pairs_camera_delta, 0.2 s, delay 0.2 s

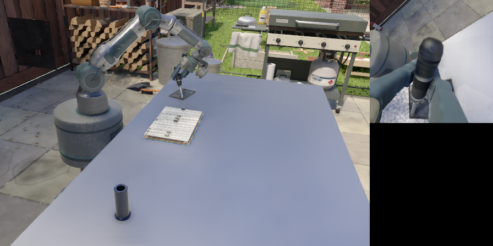R -46 -257 1827, -62 66 42, 70 23 67, 26. Base. Camera 668, 4 -89 -45

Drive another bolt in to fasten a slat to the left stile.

position x=+8 y=-1 z=-1 rotation rx=+3.1 ry=+13.8 rz=-7.7 grip=-26
